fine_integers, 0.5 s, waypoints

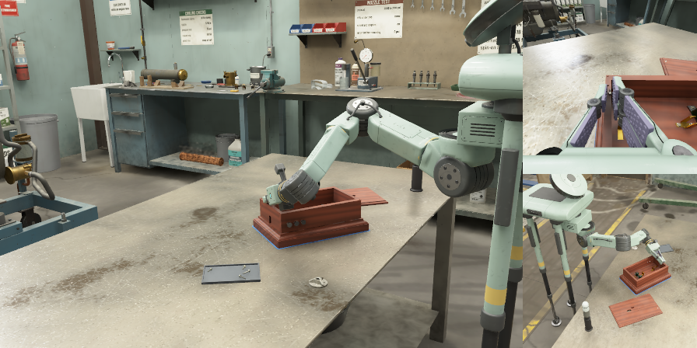R 760 104 874, 76 -50 -41, -55 -84 1, 8. Base. Camera -55 1309 1359, 55 -79 -27, -82 -57 -3
75957,10424,87356,22970,-6830,14905,842,0,0,0

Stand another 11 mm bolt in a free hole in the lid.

75957,10429,87368,22973,-6828,14907,12,0,0,0
